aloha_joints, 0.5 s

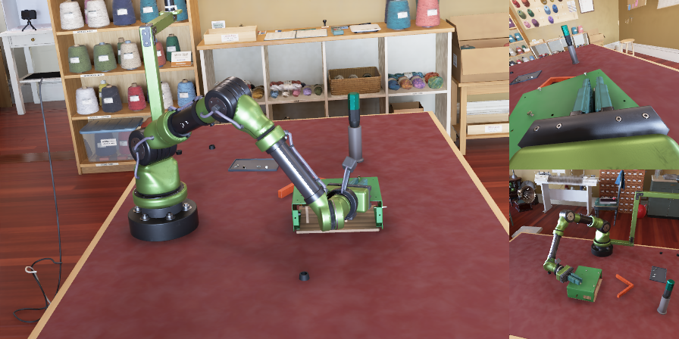R joints 42 58 15 89 38 100 5, 477 -39 98, 34 94 -9, 94 -34 0, 11. Camera 380 -1506 680, -9 94 -34, 99 7 -8
[0.730, 1.021, 0.263, 1.554, 0.660, 1.747, 0.087, 0.12]

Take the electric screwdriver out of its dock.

[0.716, 0.949, 0.261, 1.549, 0.603, 1.790, 0.151, 0.16]
